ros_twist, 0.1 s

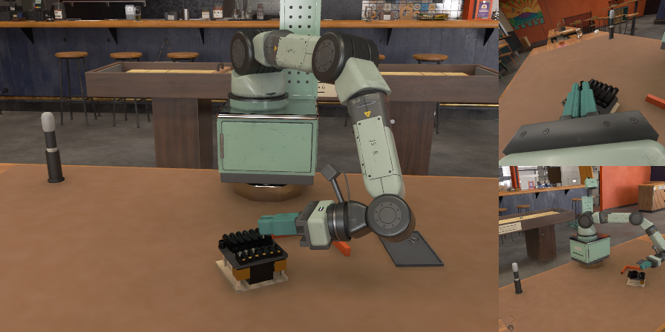R 469 26 113, -26 -94 -21, -96 26 0, 6. Camera 1282 79 502, -94 -10 -32, -10 99 0

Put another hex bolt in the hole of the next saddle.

twist: {linear: {x: 0.004, y: -0.008, z: -0.036}, angular: {x: 0.00, y: 0.00, z: 0.00}}
gripper: {position: 0.000}
